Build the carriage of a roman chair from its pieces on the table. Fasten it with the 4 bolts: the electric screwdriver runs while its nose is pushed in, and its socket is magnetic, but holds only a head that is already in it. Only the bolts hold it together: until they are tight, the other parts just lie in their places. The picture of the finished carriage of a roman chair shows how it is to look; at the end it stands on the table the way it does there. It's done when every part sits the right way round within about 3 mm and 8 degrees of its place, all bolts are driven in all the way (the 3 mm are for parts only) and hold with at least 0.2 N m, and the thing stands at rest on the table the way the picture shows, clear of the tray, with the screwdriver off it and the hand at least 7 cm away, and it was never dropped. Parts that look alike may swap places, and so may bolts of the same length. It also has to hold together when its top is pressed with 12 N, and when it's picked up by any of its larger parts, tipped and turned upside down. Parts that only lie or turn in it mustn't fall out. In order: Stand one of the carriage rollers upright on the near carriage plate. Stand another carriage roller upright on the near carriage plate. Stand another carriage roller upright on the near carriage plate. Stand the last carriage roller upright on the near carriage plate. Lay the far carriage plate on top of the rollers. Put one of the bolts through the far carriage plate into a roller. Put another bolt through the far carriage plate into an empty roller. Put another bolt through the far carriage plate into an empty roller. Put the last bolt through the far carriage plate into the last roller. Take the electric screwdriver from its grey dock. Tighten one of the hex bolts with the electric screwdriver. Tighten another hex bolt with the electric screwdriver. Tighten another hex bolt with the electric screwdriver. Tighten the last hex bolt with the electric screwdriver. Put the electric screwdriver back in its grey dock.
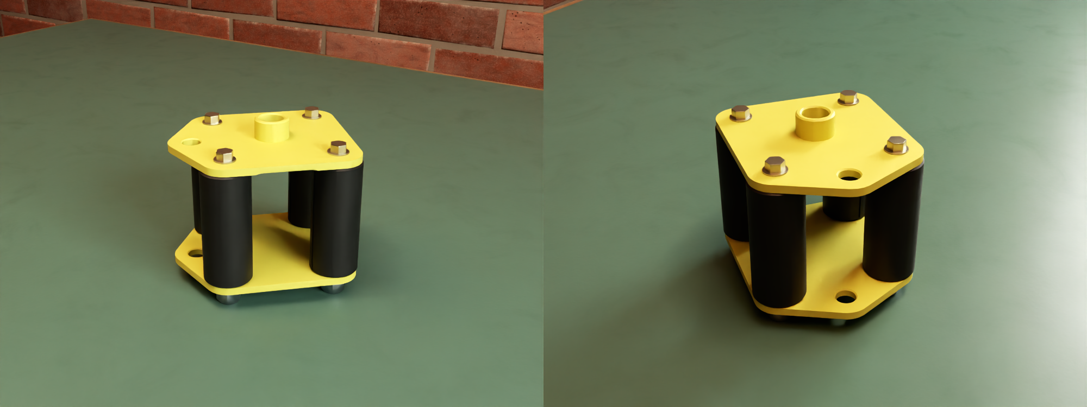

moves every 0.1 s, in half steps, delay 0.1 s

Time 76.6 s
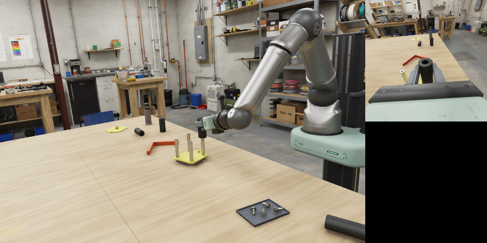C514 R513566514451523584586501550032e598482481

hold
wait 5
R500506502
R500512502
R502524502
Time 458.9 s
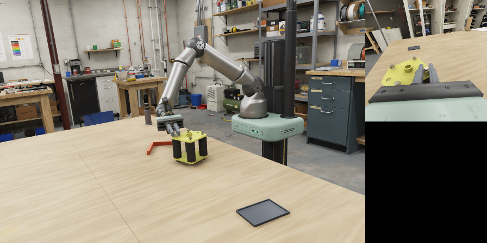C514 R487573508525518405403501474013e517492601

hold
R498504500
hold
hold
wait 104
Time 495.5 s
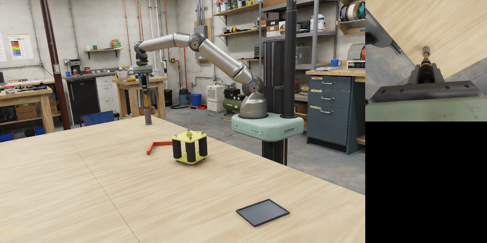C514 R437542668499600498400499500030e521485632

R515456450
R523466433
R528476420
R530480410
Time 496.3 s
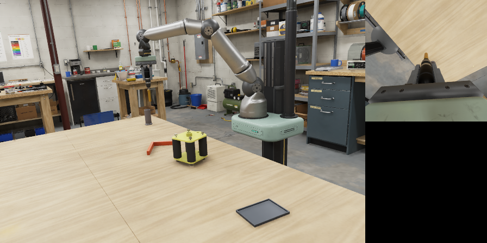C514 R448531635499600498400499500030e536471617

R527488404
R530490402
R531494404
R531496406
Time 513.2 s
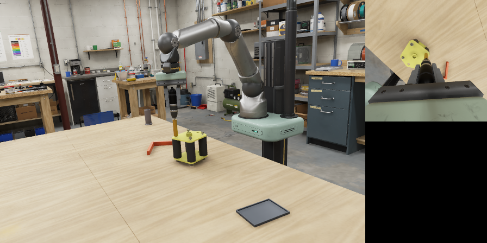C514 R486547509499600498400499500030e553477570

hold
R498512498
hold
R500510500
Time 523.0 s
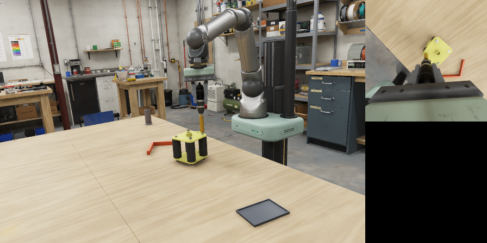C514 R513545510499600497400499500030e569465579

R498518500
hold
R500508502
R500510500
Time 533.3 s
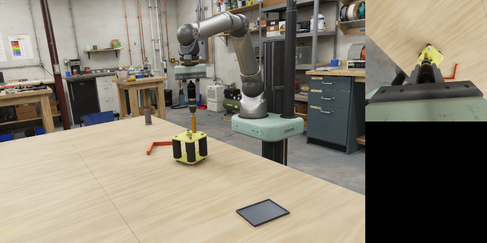C514 R504541500499600498400499500030e563472571

R483510482
R493514492
R498514498
R500512498
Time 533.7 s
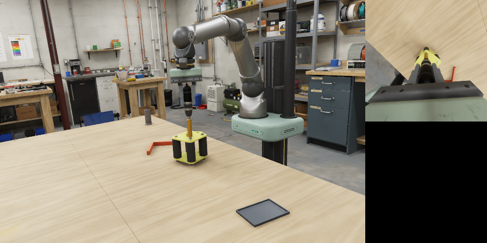C514 R500544496499600498400499500030e559477566

R500516498
R498516498
R498512498
R498510500
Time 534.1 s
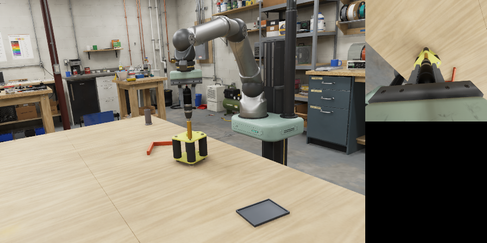C514 R500546496499600498400499500030e559477566

hold
R500510500
hold
R500510498
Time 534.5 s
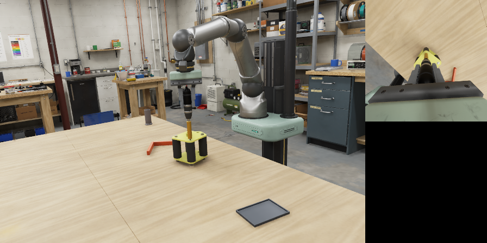C514 R500546496499600498400499500030e559478566

hold
R500510498
hold
R500510498
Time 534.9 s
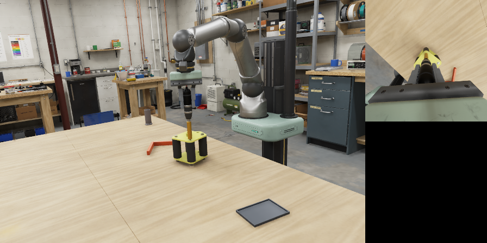C514 R500546496499600498400499500030e559478565

R498510500
hold
R500510500
hold
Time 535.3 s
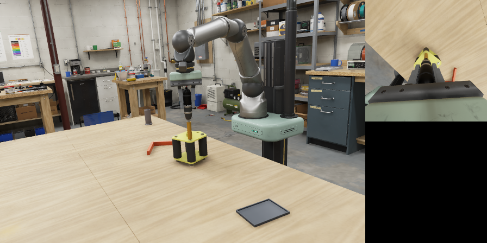C514 R500547496499600498400499500030e559478566

R500510498
hold
R500512500
hold
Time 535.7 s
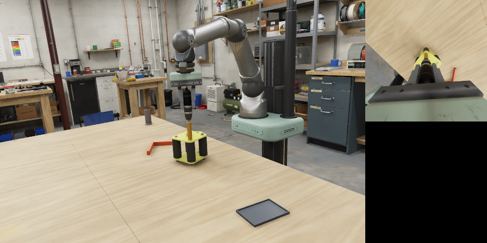C514 R500547496499600498400499500030e559478565

hold
hold
R500512498
hold
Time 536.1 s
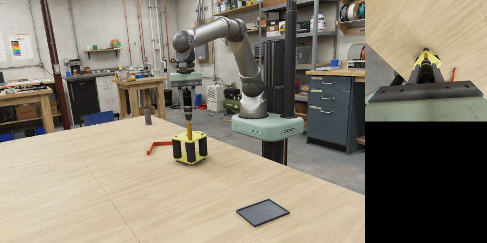C514 R500547496499600498400499500030e559478566

hold
hold
R500512500
hold
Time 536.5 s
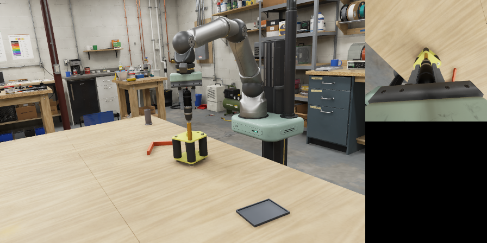C514 R500548496499600498400499499030e559478565

hold
R500510498
hold
hold
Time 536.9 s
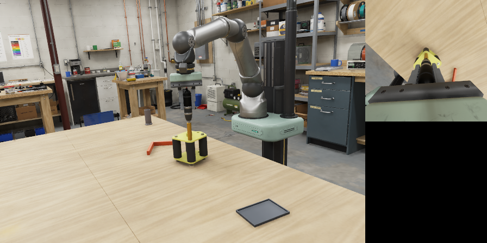C514 R500548496499600498400499500030e559478565

hold
hold
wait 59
R500508500
R500506500
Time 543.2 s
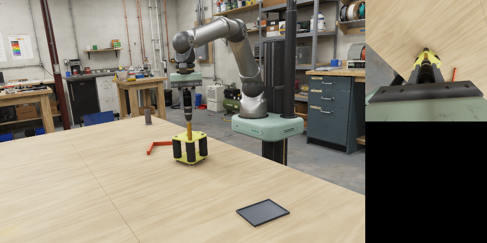C514 R500548496499600498400499500030e559478565

R500498500
R500486502
R499480514
R497470530
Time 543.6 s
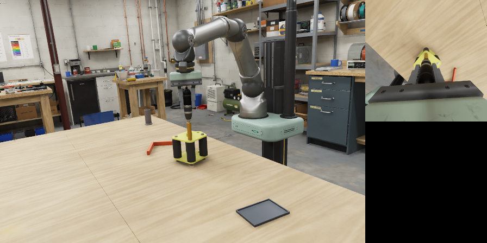C514 R500545497499600497400499500030e559477567

R498472555
R500484566
R500490576
R499494578
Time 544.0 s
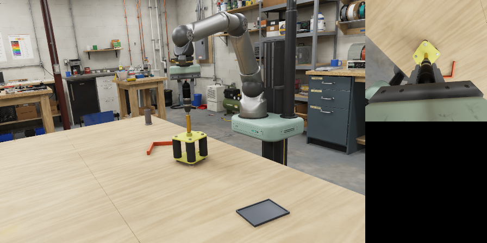C514 R500541509499600498400499500030e562471573

R498500565
R498504547
R500510527
R501512513
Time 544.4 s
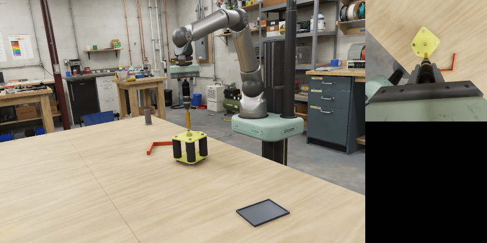C514 R500542521499600498400499500030e565465583

R499512504
R498512502
R500514500
R500518498
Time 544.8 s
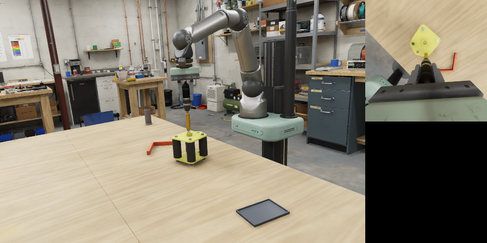C514 R499545522499600498400499500030e565465583

R500516498
R500516500
R500518500
hold
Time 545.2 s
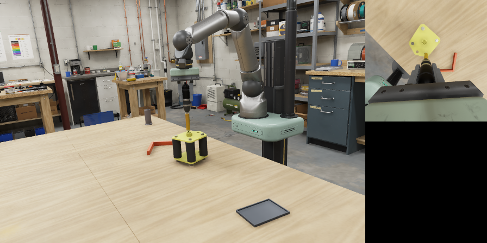C514 R499545522499600498400499500030e565465583

R500520498
hold
hold
hold
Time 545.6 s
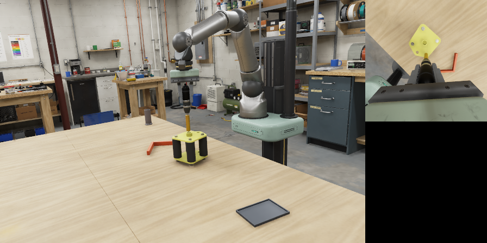C514 R499546522499600498400499500030e564465582

R500510498
R500512498
hold
hold
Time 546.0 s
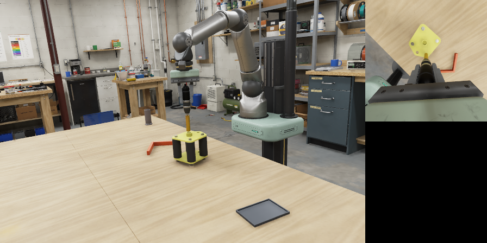C514 R499547522499600498400499500030e564465582

R500512500
hold
hold
hold
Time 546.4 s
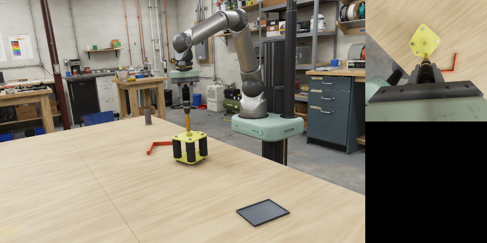C514 R499547522499600498400499500030e564465582

hold
R498512498
hold
R500512500
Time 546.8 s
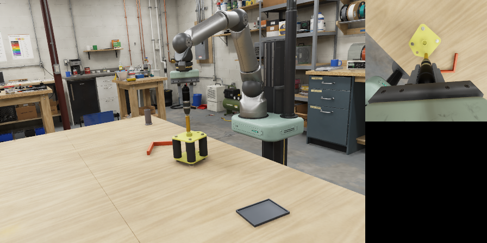C514 R499547522499600498400499500030e564465582

R500512500
hold
R500512498
hold
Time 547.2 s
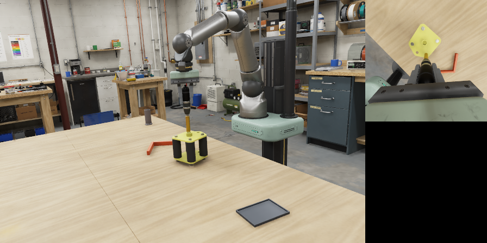C514 R499548522499600498400499500030e564465582

R498512498
R498512500
hold
hold
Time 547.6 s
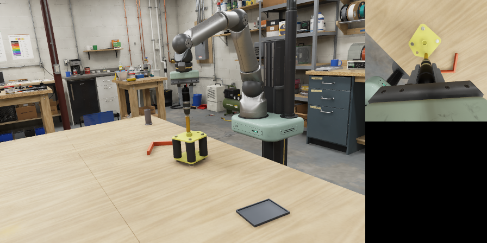C514 R499548522499600498400499500030e564466582

hold
hold
hold
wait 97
R498504498
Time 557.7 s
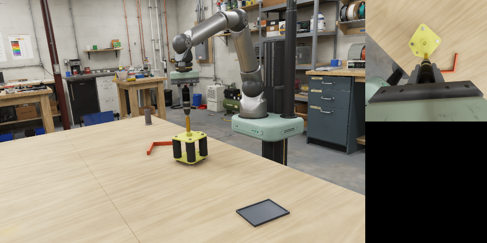C514 R499548522499600498400499500030e564465582

R498496500
R498486502
R495472505
R490456516
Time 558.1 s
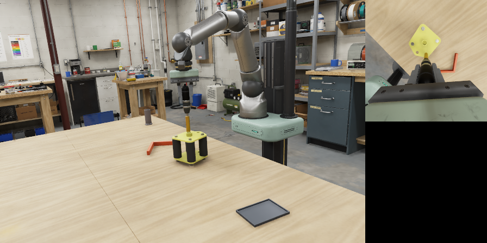C514 R499546522500600498400500500030e564465583

R487456530
R480460543
R476468554
R470478569
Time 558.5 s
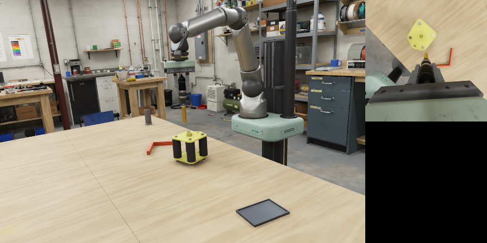C514 R494536532499600498400499500030e565462588

R468488581
R466492589
R465492593
R463492594
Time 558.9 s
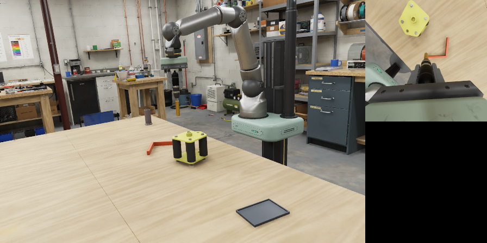C514 R488534548499600498400499500030e566460594

R461492594
R461494592
R460494589
R460498589
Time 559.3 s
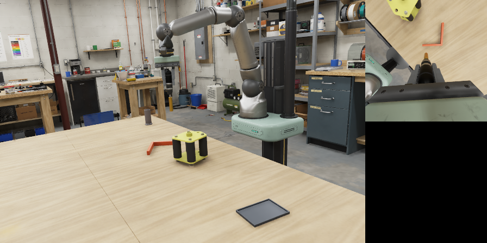C514 R480533569499600497400499500030e565459601

R459502591
R461502592
R461502592
R461504592
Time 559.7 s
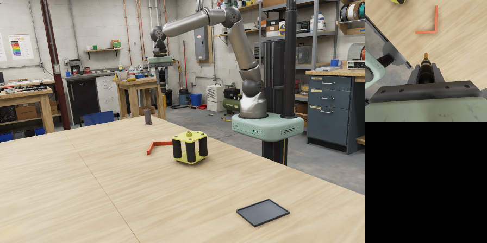C514 R471533590499600497400499500030e561460604

R462506590
R461508592
R461510592
R461512592
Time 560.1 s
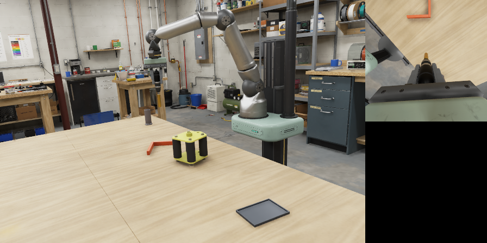C514 R462535610499600497400499500030e554462607

R461514592
R462514590
R462514590
R462512590
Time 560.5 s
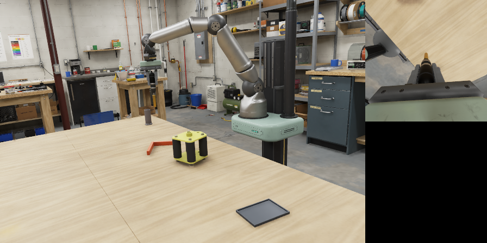C514 R453538630499600497400499500030e544466611

R460512589
R460512589
R460512589
R465512584
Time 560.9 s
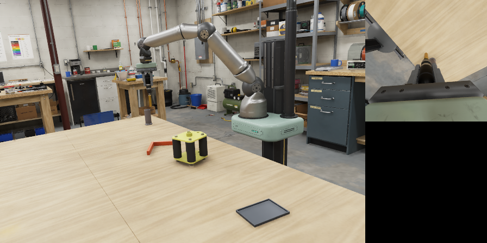C514 R445541650499600497400499500030e532474619

R469514575
R476514560
R482512545
R487508530
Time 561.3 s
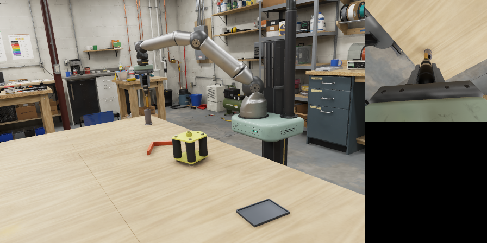C514 R438544667499600497400499500030e521484629

R491506521
R496502509
R500500502
hold
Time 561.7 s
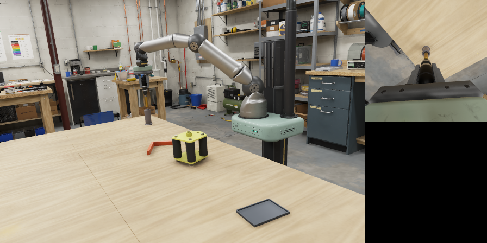C514 R437545669499600497400499500030e520486631

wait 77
R500502500
R500506500
R500512500
R500520500
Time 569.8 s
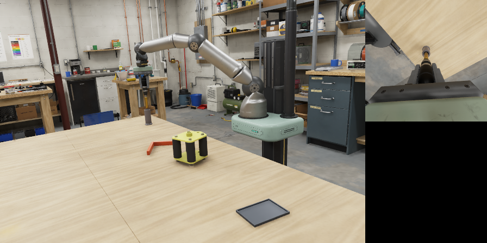C514 R437546669499600497400499500030e520486631

R500532500
R500542500
R500552500
R498556502
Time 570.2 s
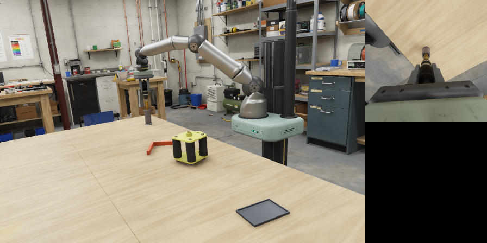C514 R437554670499600497400499500030e519487631

R498552502
R500546500
R500538498
R500526498
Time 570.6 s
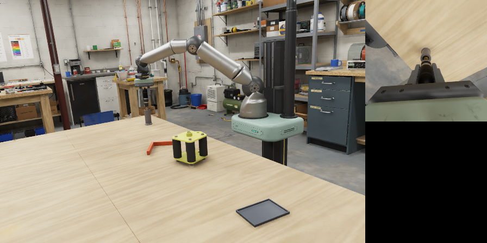C514 R437567670499600497400499500030e517490630

R500518500
R500512500
R500508500
R500504500
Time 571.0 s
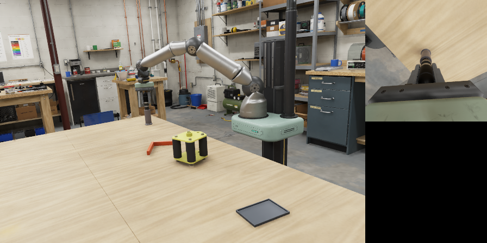C514 R436571670499600497400499500030e516490630

hold
hold
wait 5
R498502500500500500518
hold
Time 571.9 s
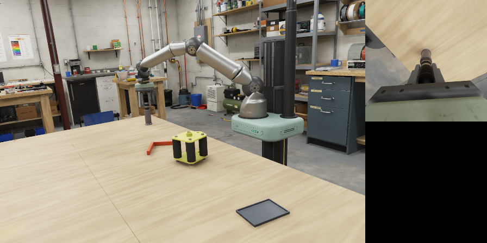C514 R437571670499600497400499500030e516491630

hold
hold
hold
R500492500
R500482502
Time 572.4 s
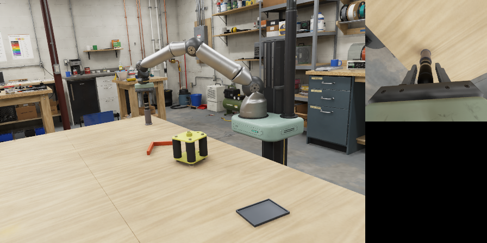C514 R436571670499600497400499500048e516491630

R500466502
R500452500
R502438500
R504428501
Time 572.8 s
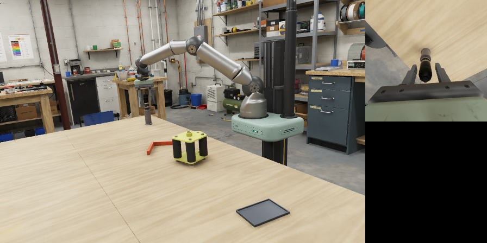C514 R436564670499600497400499500048e517489631

R504432501
R502444500
R500460500
R500476500
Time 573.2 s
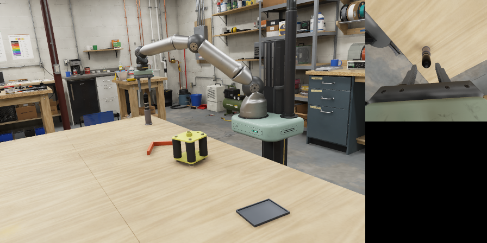C514 R437550670499600497400499500048e519486631

R500490500
hold
hold
hold
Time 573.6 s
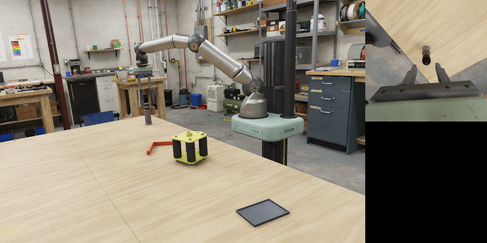C514 R437546670499600497400499500048e520486632

hold
hold
hold
hold
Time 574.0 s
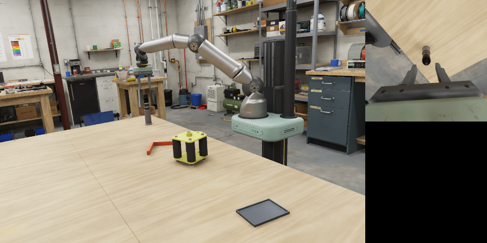C514 R437547670499600497400499500048e519486632

hold
hold
hold
hold
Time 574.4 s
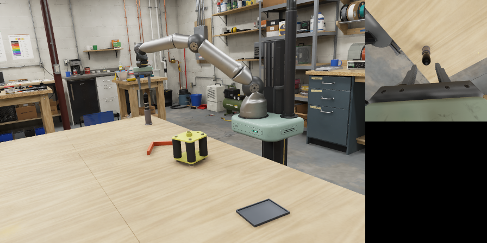C514 R437547670499600497400499500048e519486632

done
